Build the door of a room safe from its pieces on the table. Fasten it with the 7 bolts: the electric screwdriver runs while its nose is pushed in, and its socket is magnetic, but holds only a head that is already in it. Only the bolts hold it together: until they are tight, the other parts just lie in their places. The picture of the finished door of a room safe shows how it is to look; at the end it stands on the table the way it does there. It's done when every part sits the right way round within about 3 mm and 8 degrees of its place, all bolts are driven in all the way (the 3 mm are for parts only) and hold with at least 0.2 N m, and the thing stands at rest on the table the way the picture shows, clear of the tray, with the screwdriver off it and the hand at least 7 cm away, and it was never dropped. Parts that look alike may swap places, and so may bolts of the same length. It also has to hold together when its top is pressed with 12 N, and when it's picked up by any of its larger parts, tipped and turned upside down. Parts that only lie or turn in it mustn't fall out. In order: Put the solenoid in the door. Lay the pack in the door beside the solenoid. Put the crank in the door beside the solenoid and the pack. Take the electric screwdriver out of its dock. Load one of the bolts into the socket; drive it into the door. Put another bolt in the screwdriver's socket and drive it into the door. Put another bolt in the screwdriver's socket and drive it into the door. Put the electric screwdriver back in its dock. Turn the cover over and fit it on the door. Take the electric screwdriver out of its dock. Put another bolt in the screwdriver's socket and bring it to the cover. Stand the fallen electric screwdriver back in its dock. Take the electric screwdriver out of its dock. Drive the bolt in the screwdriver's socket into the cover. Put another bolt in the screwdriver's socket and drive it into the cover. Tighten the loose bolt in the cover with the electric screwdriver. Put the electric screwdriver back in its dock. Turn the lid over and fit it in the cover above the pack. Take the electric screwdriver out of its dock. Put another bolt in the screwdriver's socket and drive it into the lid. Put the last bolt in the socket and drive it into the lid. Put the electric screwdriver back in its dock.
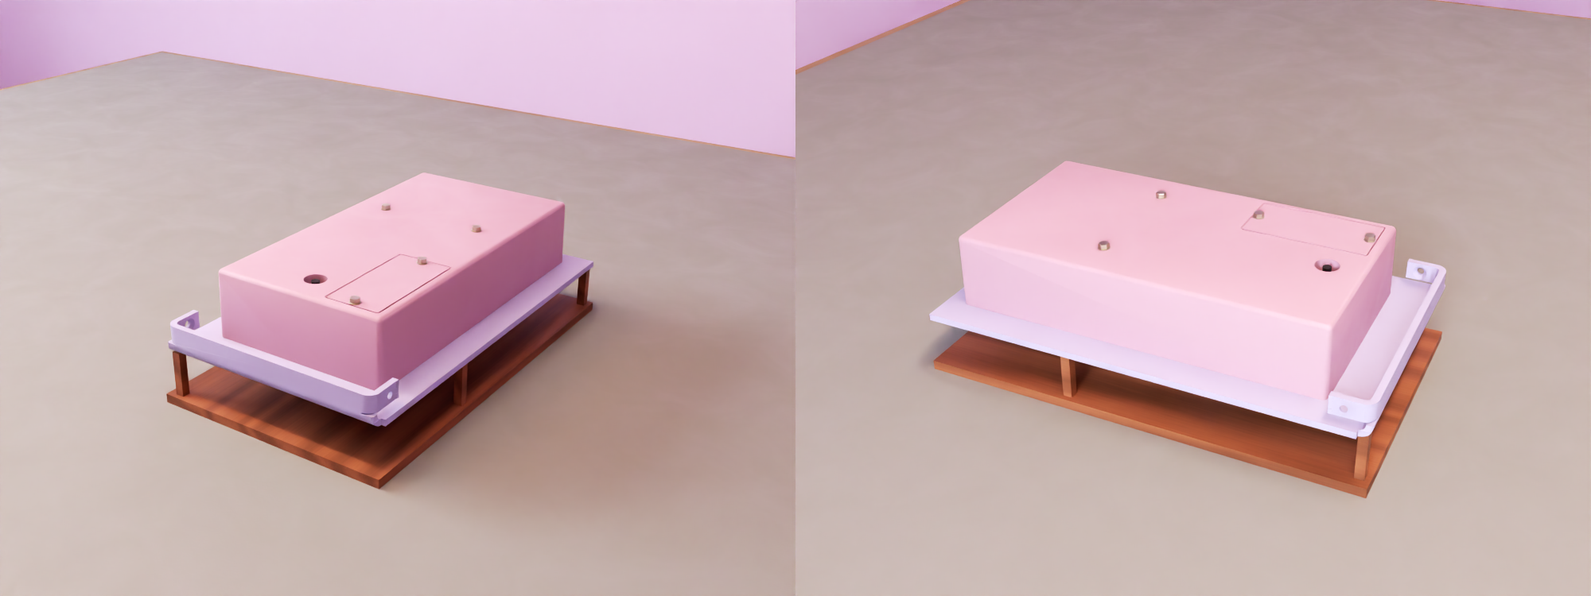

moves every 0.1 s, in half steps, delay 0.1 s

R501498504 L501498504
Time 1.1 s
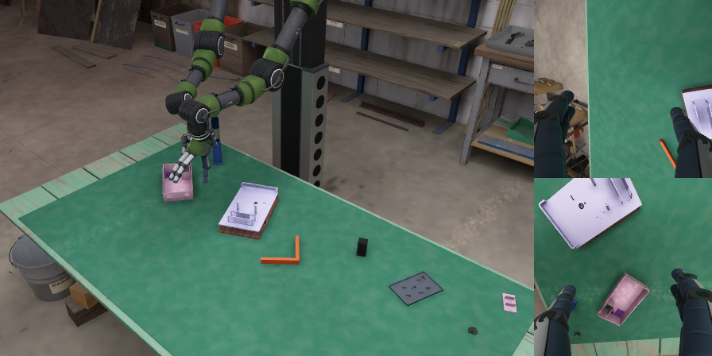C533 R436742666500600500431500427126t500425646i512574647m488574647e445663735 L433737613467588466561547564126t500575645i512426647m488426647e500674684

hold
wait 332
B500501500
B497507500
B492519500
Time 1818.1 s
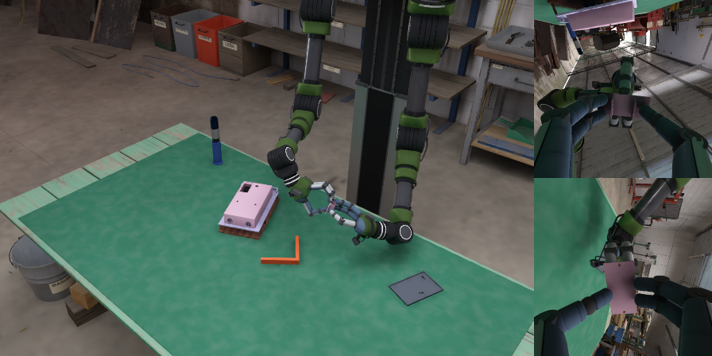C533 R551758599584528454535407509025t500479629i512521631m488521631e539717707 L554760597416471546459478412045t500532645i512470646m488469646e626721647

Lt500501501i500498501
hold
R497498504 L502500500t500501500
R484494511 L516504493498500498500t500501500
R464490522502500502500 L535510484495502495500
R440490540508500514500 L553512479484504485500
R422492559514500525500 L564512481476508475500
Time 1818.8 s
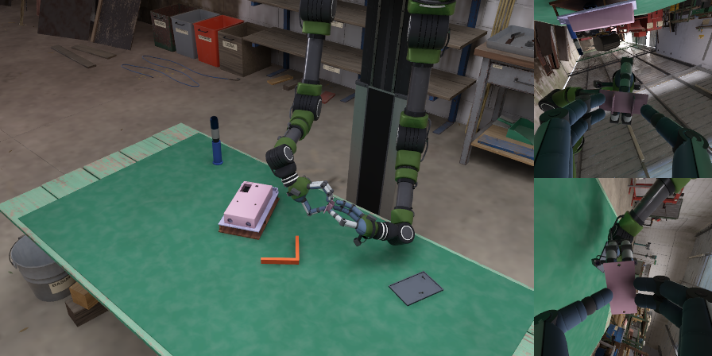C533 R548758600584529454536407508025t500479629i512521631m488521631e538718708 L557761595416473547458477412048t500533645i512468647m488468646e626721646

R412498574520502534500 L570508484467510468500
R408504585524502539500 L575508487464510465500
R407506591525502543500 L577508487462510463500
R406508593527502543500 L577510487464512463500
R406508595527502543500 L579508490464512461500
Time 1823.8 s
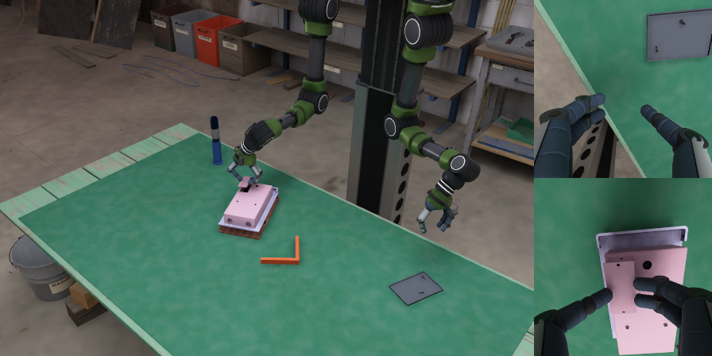C533 R477779668500600500595500470025t500479629i512521631m488521631e547722731 L636774586500600501404500473048t500533645i512468647m488468646e623720671

hold
hold
hold
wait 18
Rm500494498
hold
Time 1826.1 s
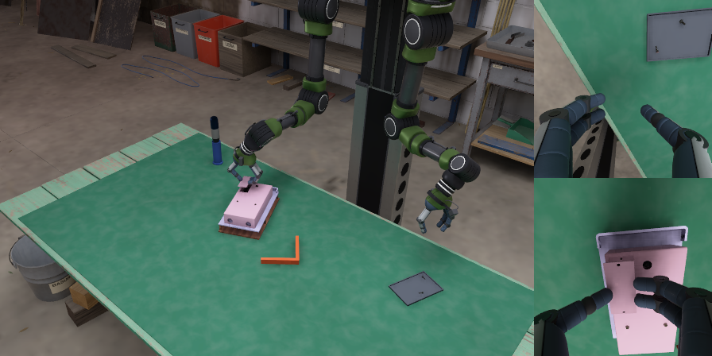C533 R477779668500600500595500470025t500479629i512521631m488521631e547722731 L636774586500600501404500473048t500533645i512468647m488468646e623720671

Rt500509495
Ri500493497m500493497
hold
hold
hold
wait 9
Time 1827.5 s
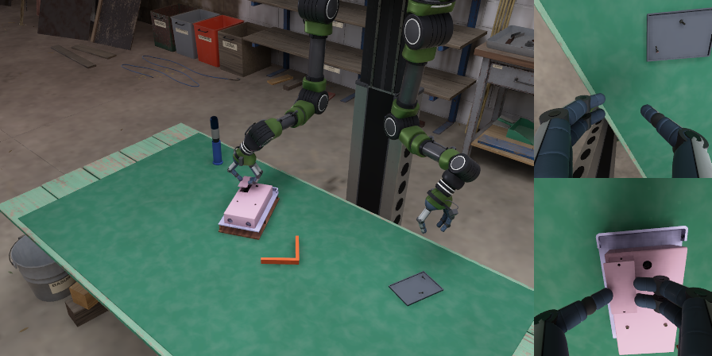C533 R477779668500600500595500470025t500479629i512521631m488521631e547722731 L636774586500600501404500473048t500533645i512468647m488468646e623720671

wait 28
Rt500508496
hold
hold
hold
hold
hold
hold
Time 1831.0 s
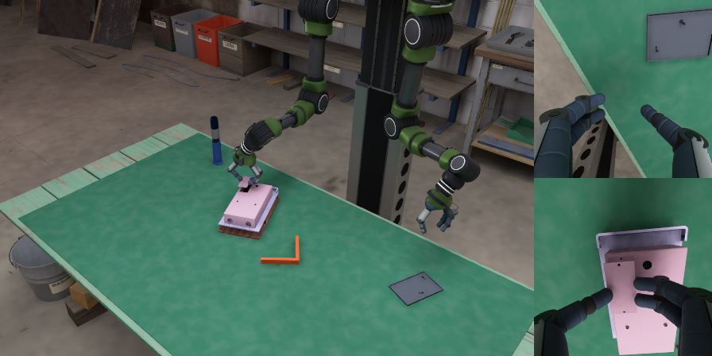C533 R477779668500600500595500470025t500479629i512521631m488521631e547722731 L636774586500600501404500473048t500533645i512468647m488468646e623720671

hold
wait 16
R502502502497500504500
R504508503495502505500
R506512503494502509500
R506514501494502509500
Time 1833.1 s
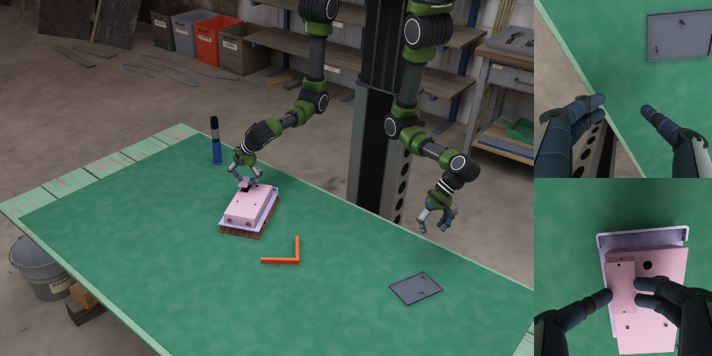C533 R477780669499600499595501469025t500479629i512521631m488521631e548722732 L636774586500600501404500473048t500533645i512468647m488468646e623720671

R504514503494500509500
R504516503495500507500
R502516502497500506500
R502516502
R500514500
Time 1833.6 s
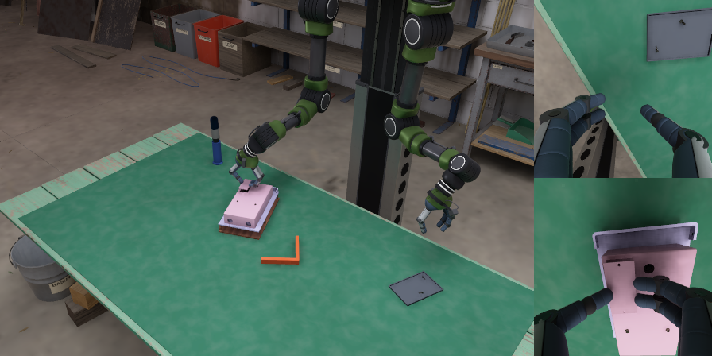C533 R478783669494600496595505469025t500479629i512521631m488521631e549722734 L636774586500600501404500473048t500533645i512468647m488468646e623720671

R498512500
R498510500
hold
R500504502
R504502503
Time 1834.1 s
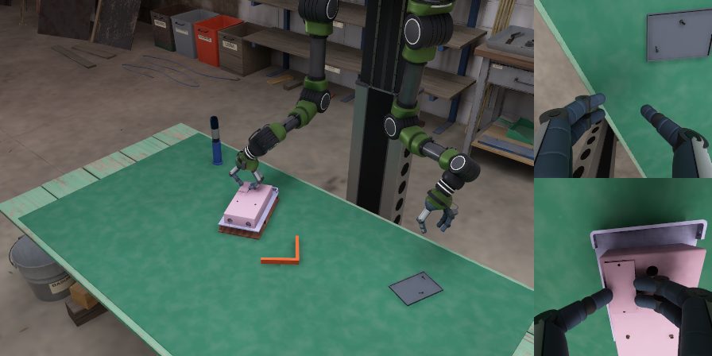C533 R477785668493600496595505469025t500479629i512521631m488521631e549722734 L636774586500600501404500473048t500533645i512468647m488468646e623720671

hold
R506500503
R504500503500500498500
Rt500506498i500495498m500495498
Rt500502499i500499499m500498499
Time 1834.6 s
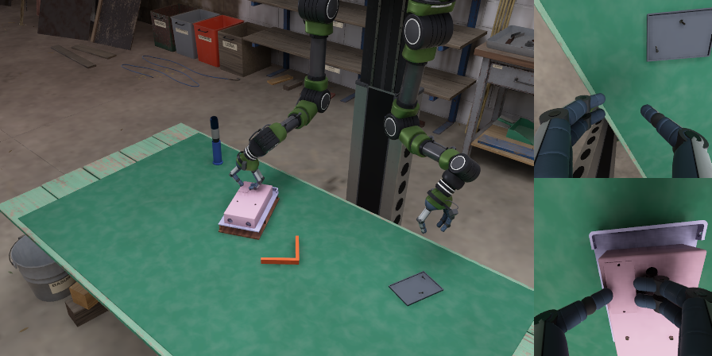C533 R478785668494600496595505469025t500479629i512521631m488521631e549722734 L636774586500600501404500473048t500533645i512468647m488468646e623720671

Rt500499500i500501500m500501500
Rt500498499i500503500m500503500
Rt500496499i500505500m500505500
Rt500496500
hold
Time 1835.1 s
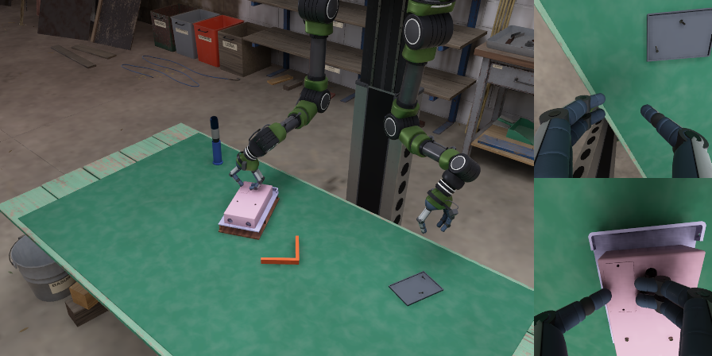C533 R478785669494600496595504469031t500476629i512524630m488524631e549722734 L636774586500600501404500473048t500533645i512468647m488468646e623720671

Ri500502501
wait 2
R500496502502500498500i500502501
R498494502505500495500
R496490501506500491500
R496486501506500489500i500499500
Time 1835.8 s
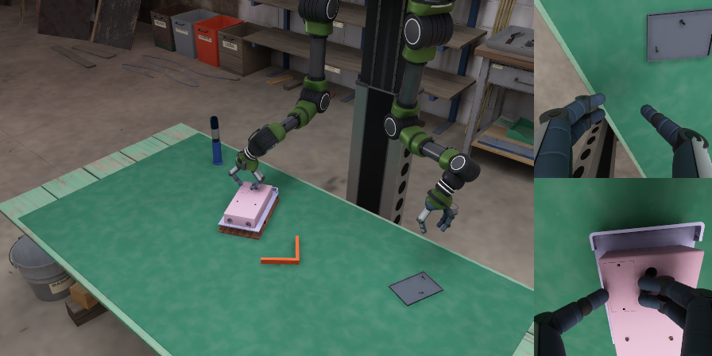C533 R477785669496600498595503469035t500474629i512526631m488526631e548722733 L636774586500600501404500473048t500533645i512468647m488468646e623720671

R498484502
R500482502i500499499
R502482502
R502482502
R502484502
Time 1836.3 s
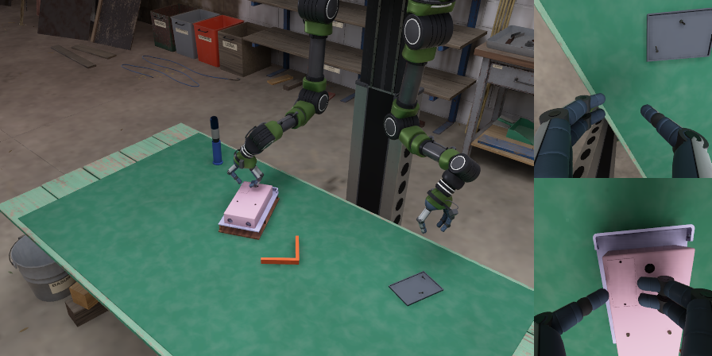C533 R477781669500600500595500469034t500474629i512525630m488526631e547722731 L636774586500600501404500473048t500533645i512468647m488468646e623720671

R502484502
R502486502
hold
R500494500
hold
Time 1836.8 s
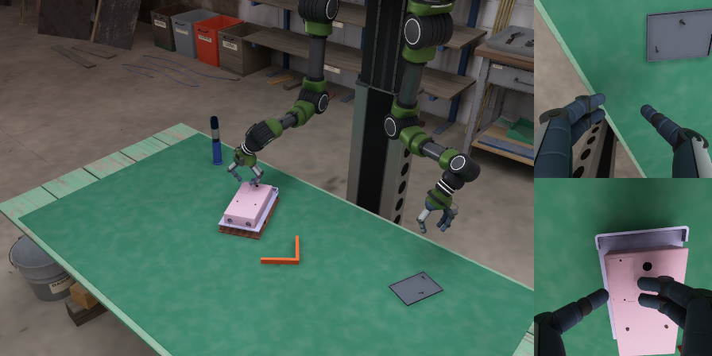C533 R477780669500600500595500469034t500474629i512525630m488526631e547722731 L636774586500600501404500473048t500533645i512468647m488468646e623720671

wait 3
R502498502
hold
hold
Rt500495505i500504504m500503504
Rt500482514i500517513m500517513
Rt500465517i500534517m500534516
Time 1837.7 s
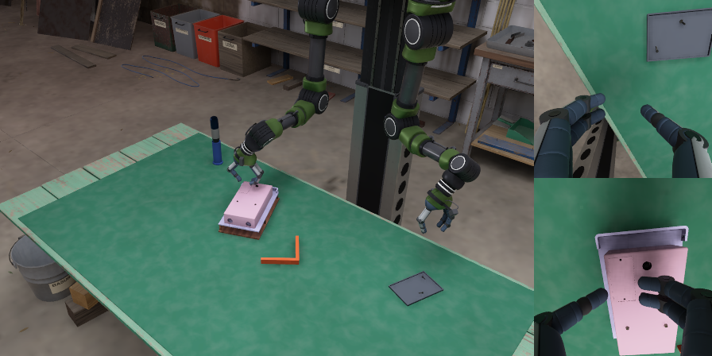C533 R477779669500600500595500469047t500467636i512532636m488531637e547722731 L636774586500600501404500473048t500533645i512468647m488468646e623720671

Rt500461511i500537512m500537511
Ri500529503m500529503
Rm500515499
Rt500493499i500507499m500507499
Rt500496499i500503499
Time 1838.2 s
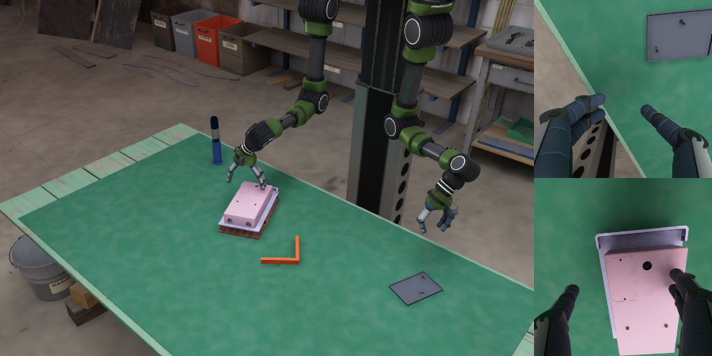C533 R477779669500600500595500469126t500427647i512573647m488573647e547722731 L636774586500600501404500473048t500533645i512468647m488468646e623720671

hold
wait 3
Rt500506500i500494500m500494500
Rt500512500i500488500m500488500
Ri500489500m500489500
Rt500510499i500489499m500490499
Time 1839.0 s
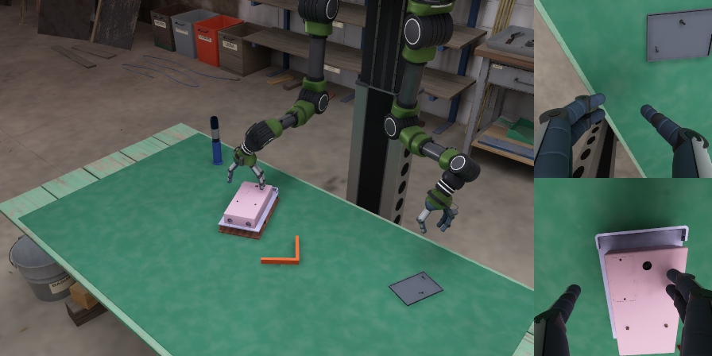C533 R477779669500600500595500469108t500437646i512562647m488562647e547722731 L636774586500600501404500473048t500533645i512468647m488468646e623720671

Rt500510499i500489499m500490499
Rt500511500i500489500m500489500
Rt500512500i500487500m500488500
Rt500512500i500487500m500488500
Rt500511500i500488500m500488500
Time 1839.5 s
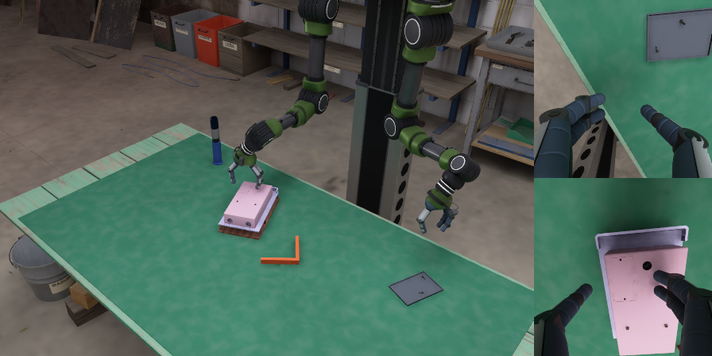C533 R477779669500600500595500469076t500453646i512545646m488546647e547722731 L636774586500600501404500473048t500533645i512468647m488468646e623720671

Rt500512500i500488500m500488500
Rt500512500i500488500m500488500
Rt500512500i500488500m500488500
Rt500512500i500488500m500488500
Rt500512500i500488500m500488500
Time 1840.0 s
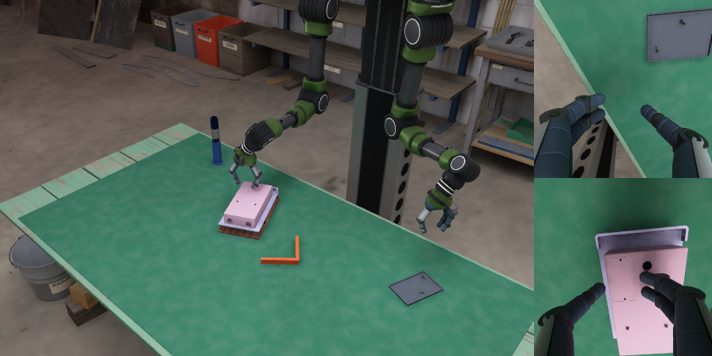C533 R477779669500600500595500469040t500471646i512527647m488529647e547722731 L636774586500600501404500473048t500533645i512468647m488468646e623720671

Rt500513500i500488500m500488500
Ri500492500m500491500
Rt500507497i500495498m500494498
Rt500515494i500488496m500488496
Rt500520491i500484494m500484494
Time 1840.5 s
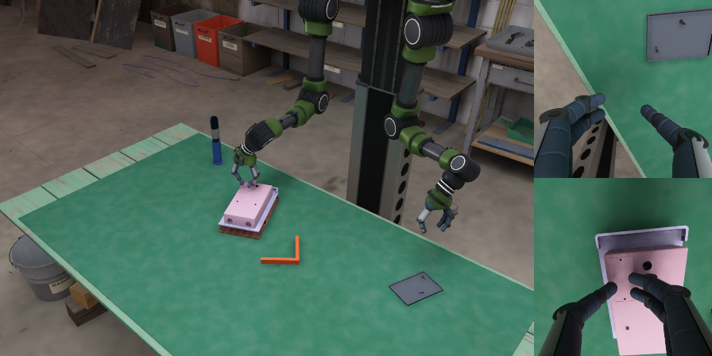C533 R477779669500600500595500469009t500487643i512513645m488514645e547722731 L636774586500600501404500473048t500533645i512468647m488468646e623720671

Ri500486495m500486495
Rt500508496i500492497
R502500502t500488506i500508504m500508504
R502504502
R502510502t500490505
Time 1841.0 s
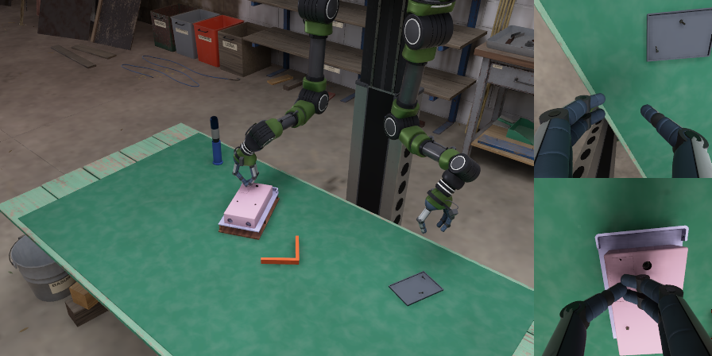C533 R477780669500600500595500469003t500490643i512510645m488510645e547722731 L636774586500600501404500473048t500533645i512468647m488468646e623720671

R500514502
R500512502
R500508502
R502506502
hold
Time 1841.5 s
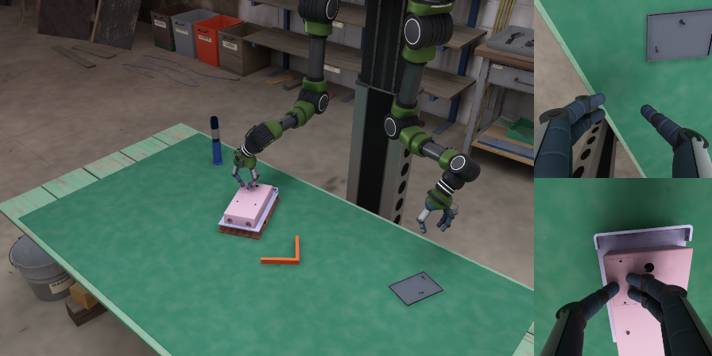C533 R477782669500600500595500469009t500487645i512513646m488513646e547722731 L636774586500600501404500473048t500533645i512468647m488468646e623720671

R502504500
R502502498t500499501
R504502499
R506502501
R506502503
R505502507
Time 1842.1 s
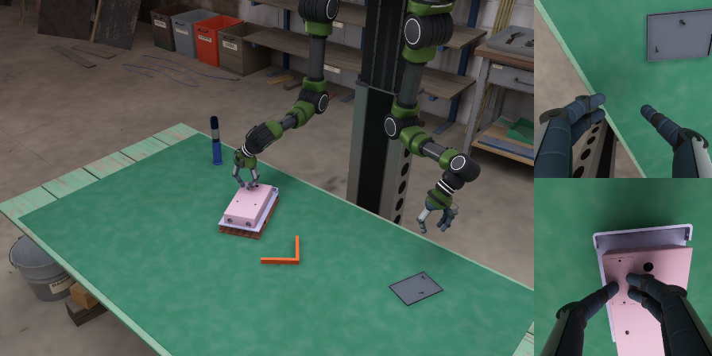C533 R477782668499600500595501469010t500486646i512513646m488513646e547722731 L636774586500600501404500473048t500533645i512468647m488468646e623720671

R503502509
R501502508
R497502508
R495502505
R493502503
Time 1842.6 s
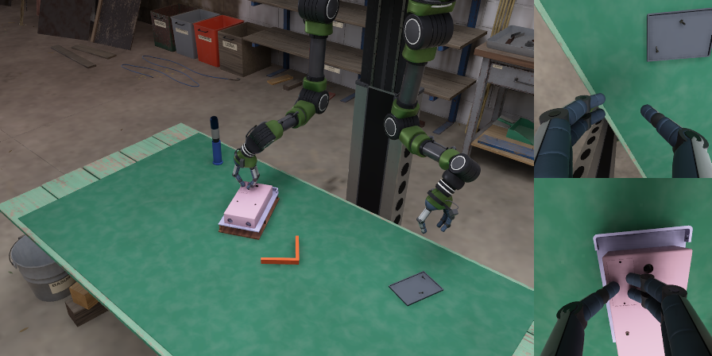C533 R477782669500600500595500469009t500487645i512513646m488513646e547722732 L636774586500600501404500473048t500533645i512468647m488468646e623720671

R496502499t500498500
R499502496
R501502494t500497501
R503500494
R505500497
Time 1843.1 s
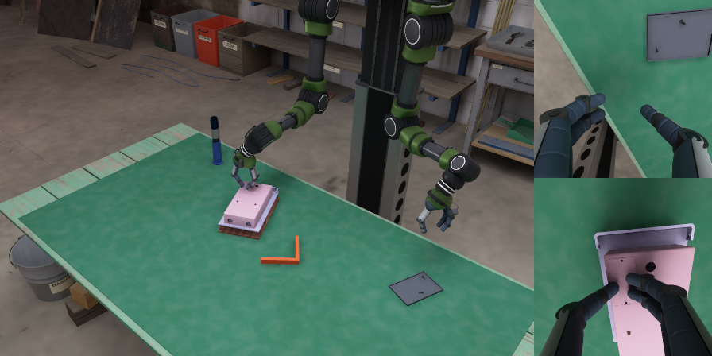C533 R477782668500600500595500469010t500486645i512513646m488513646e547722731 L636774586500600501404500473048t500533645i512468647m488468646e623720671

R508502499
R508502503
R507502505
R505502509
R501502506
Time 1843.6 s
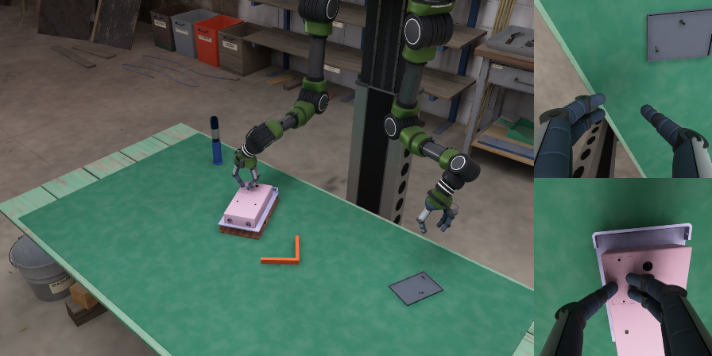C533 R477782668499600500595501469011t500485646i512513646m488513646e547722731 L636774586500600501404500473048t500533645i512468647m488468646e623720671

R499502506
Rt500501500
hold
R499502504
hold
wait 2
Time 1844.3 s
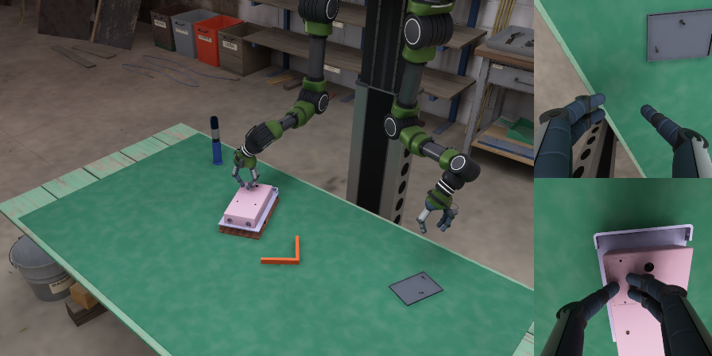C533 R477782669500600500595500469010t500486645i512513646m488513646e547722731 L636774586500600501404500473048t500533645i512468647m488468646e623720671

Rt500499500
hold
Rt500498501
hold
hold
hold
Rt500498501
hold
hold
hold
Rt500497501
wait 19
Rt500497500
hold
hold
hold
Rt500502499i500498499m500498499
Rt500506498i500496499m500496499
Rt500508497i500495498m500494498
hold
Rt500496502i500504501m500503501
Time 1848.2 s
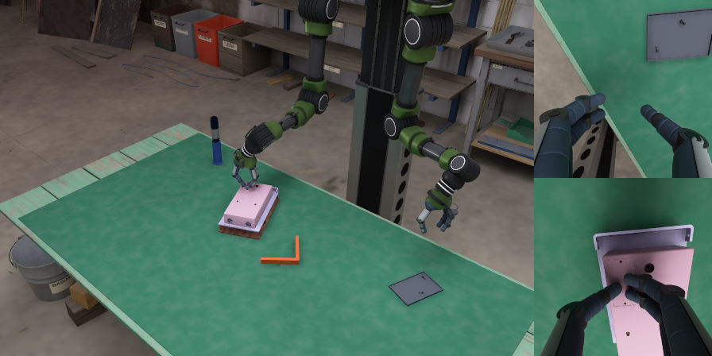C533 R477782669500600500595500469000t500492642i512508644m488508645e547722731 L636774586500600501404500473048t500533645i512468647m488468646e623720671

Ri500505502m500505502
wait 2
Rt500498501m500502501
Rt500498501m500502501
Rt500497501i500502501
Ri500501501m500502501
hold
Rt500498501
Rm500502500
Rt500499501i500501500
hold
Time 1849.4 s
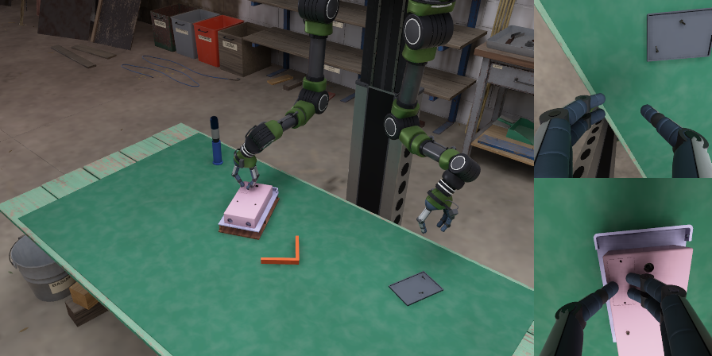C533 R477782669500600500595500469011t500485646i512513647m488514647e547722731 L636774586500600501404500473048t500533645i512468647m488468646e623720671

Rm500500501
Rm500499500
hold
hold
hold
hold
hold
hold
hold
Rt500500501
hold
Rt500499500
Rt500499500
hold
hold
hold
hold
hold
hold
hold
Rt500500499
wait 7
Rt500500501
Ri500500501
hold
hold
hold
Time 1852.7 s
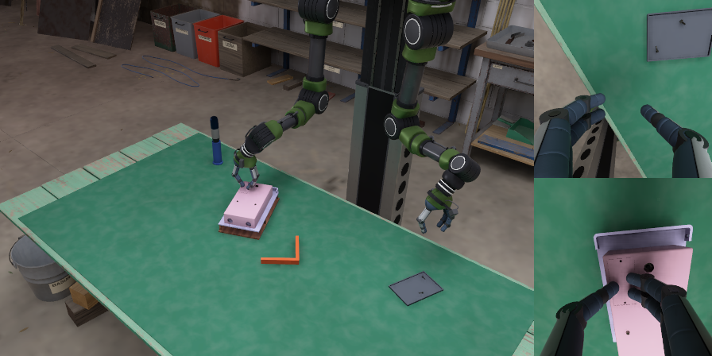C533 R477782669500600500595500469010t500486645i512513647m488513647e547722731 L636774586500600501404500473048t500533645i512468647m488468646e623720671

hold
hold
hold
hold
hold
Ri500500499
hold
hold
hold
Rt500499500i500500501
hold
hold
hold
hold
Ri500501500
hold
hold
hold
hold
hold
hold
hold
Rt500499501
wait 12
R502490502500502498500 L495500493500502500500
R501466504t500498500 L488504476500510500500
R498434512500508500500t500490500i500508500m500508500 L476506451500518500500
R492404523500514500500t500483500i500517500m500517500 L462510428500528502500
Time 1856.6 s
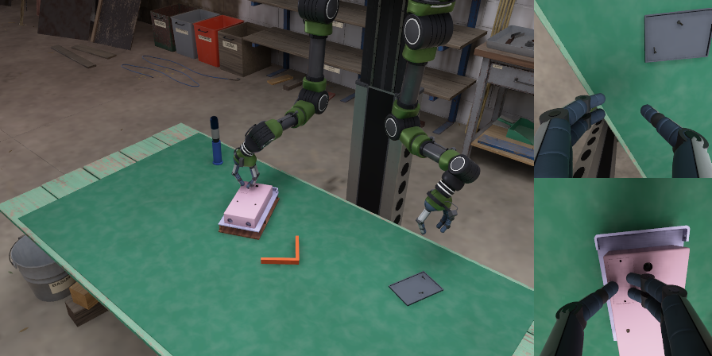C533 R477778669500600500595500468015t500483646i512515647m488515647e547722731 L635774583500600501403500476048t500533645i512468647m488468646e625721669

R485384538500522500500t500478500i500522500m500522500 L451512410500536502500
R479374551500526500500t500483500i500519500m500519500 L445514399500542502500
R472374564500528500500 L444514395500544500500
R468376578500528500500 L444516393498544500500
R464382589500530500500 L447514399498540502500
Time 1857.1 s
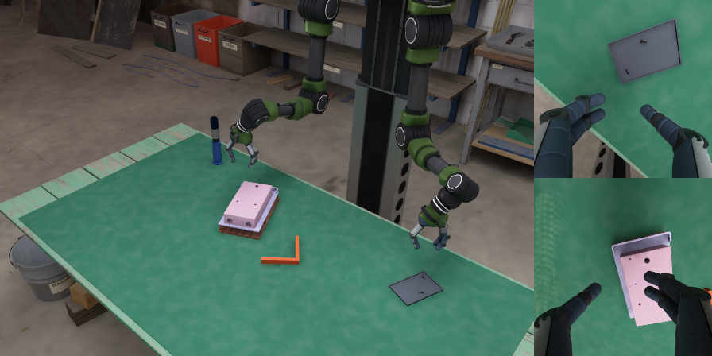C533 R473754678500600499588500453061t500460646i512538647m488538647e546722731 L625777564500600501400500503048t500533645i512468647m488468646e630721648

R461390603502530500500 L453512408498536502500
R460402613502530500500 L462508426500528502500
R457414618502530498500 L471504446500522500500
R454424624500530498500 L480502466500514500500
R449434629500528500500 L489500482498508500500
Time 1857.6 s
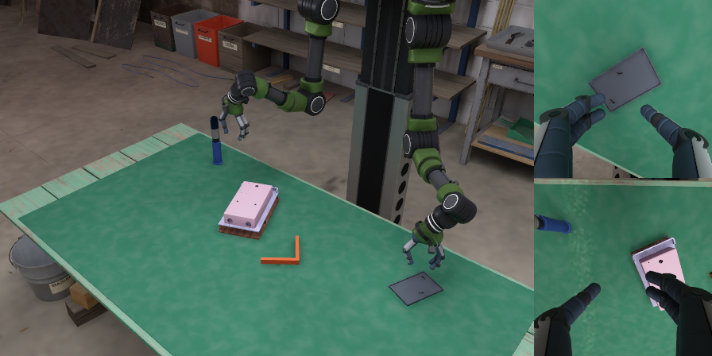C533 R465735699500600499577499436062t500460646i512539647m488539647e542721729 L617780549500600501402500522048t500533645i512468647m488468646e630718631

R446444633502528500500
R446458635502528500500
R444470632502530500500
R444486632502530500500
R446506631502530500500
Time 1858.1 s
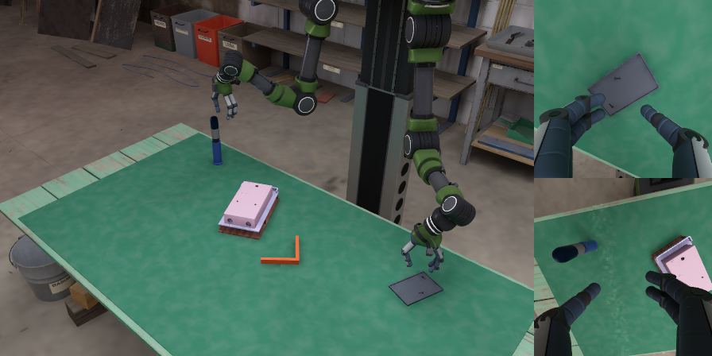C533 R454727724500600499563499422062t500460646i512539647m488539647e533720729 L617780548500600500403500523048t500533645i512468647m488468646e630718630

R449528629502528500500
R453544618502526500500
R459554602502524500500
R467552582502520500500
R477544561502516502500
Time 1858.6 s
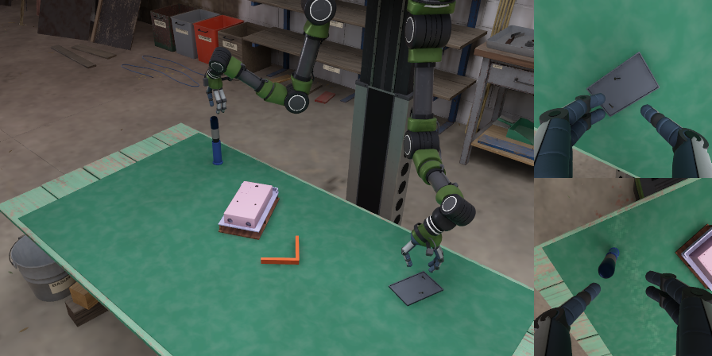C533 R445735746501600499549499413062t500460646i512539647m488539647e529720733 L617780548500600500403500523048t500533645i512468647m488468646e630718630

R485530540502510502500
hold
hold
R501502504
hold
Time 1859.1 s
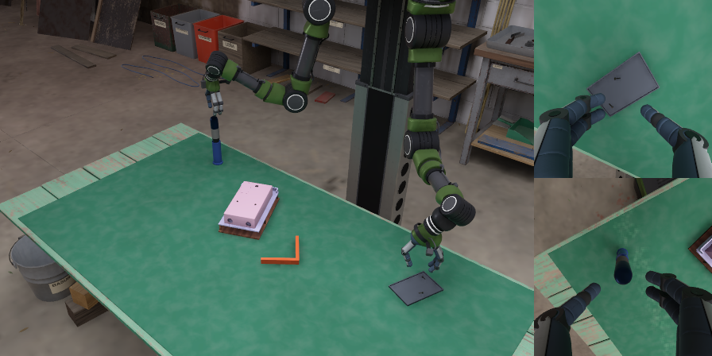C533 R443738751500600500545500411062t500460646i512539647m488539647e529720734 L617780548500600500403500523048t500533645i512468647m488468646e630718630

hold
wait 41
R500506502
R498518502
R498538502502500498500
R498562502504500499500
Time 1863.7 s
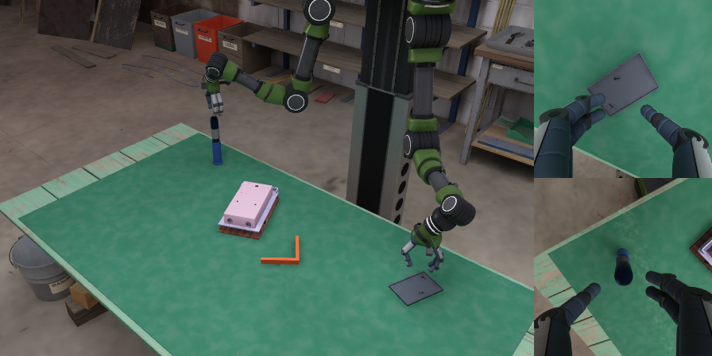C533 R443741751500600500545500411062t500460646i512539647m488539647e529720734 L617780548500600500403500523048t500533645i512468647m488468646e630718630

R498582502
R500598502504500501500
R502602502
R502596502502500500500
R502582502
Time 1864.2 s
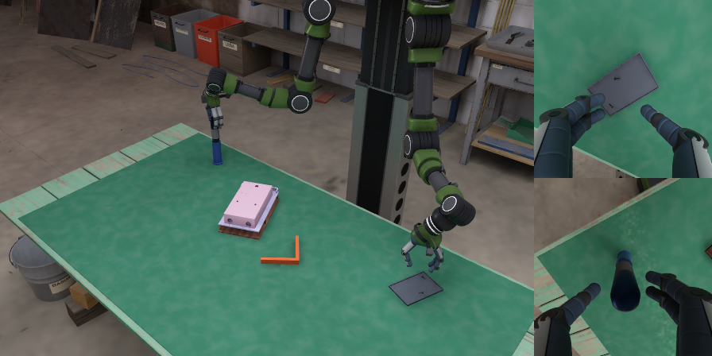C533 R442758751501600503545502411062t500460646i512539647m488539647e534721733 L617780548500600500403500523048t500533645i512468647m488468646e630718630

R502564502
R502544502
R502524502
hold
hold
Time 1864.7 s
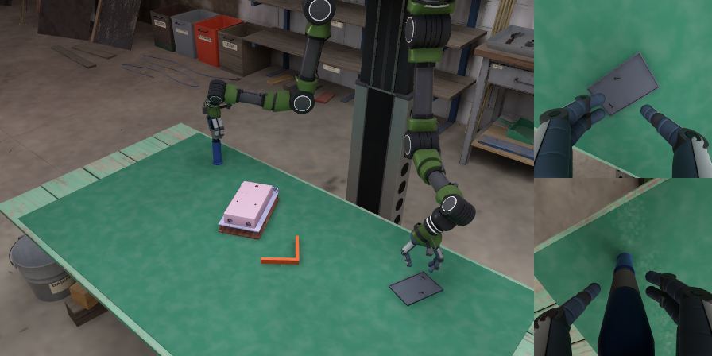C533 R442767751501600503545502411062t500460646i512539647m488539647e536721733 L617780548500600500403500523048t500533645i512468647m488468646e630718630

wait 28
Rt500501500i500499500m500499500
R502504500t500505500i500495500m500495500
R502508500
R502512500500500498500t500505500i500495500m500495500
R502514502t500501499i500499500m500499500
R500512502t500507498i500495499m500495499
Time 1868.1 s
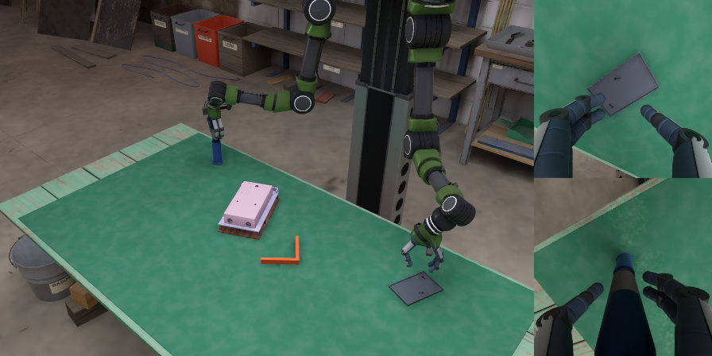C533 R442769751501600503545502411052t500465646i512534647m488534647e536721733 L617780548500600500403500523048t500533645i512468647m488468646e630718630

R500508502500500498500t500513497i500490498m500490498
Rt500516497i500488498m500488498
Rt500498501i500501501m500501501
Rt500495502i500496501m500496501
Rt500498502i500502501m500502501
